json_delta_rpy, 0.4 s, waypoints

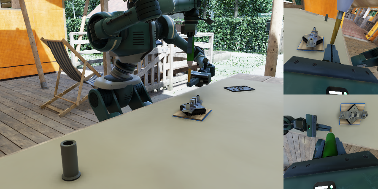R 350 56 256, 0 0 -100, 44 -90 0, 31. L 351 66 92, 4 -98 -18, -100 -4 1, 3. Base. Camera 1005 -1003 379, -65 71 -26, 74 67 -1

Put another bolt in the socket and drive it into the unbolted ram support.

{"right": {"position": {"x": 1.5, "y": -0.3, "z": -0.5}, "rotation": {"roll": 0.3, "pitch": -0.6, "yaw": 33.8}, "grip": 0.00}, "left": {"position": {"x": -0.5, "y": -0.3, "z": 1.2}, "rotation": {"roll": -0.2, "pitch": -0.1, "yaw": -0.1}, "grip": 0.00}}
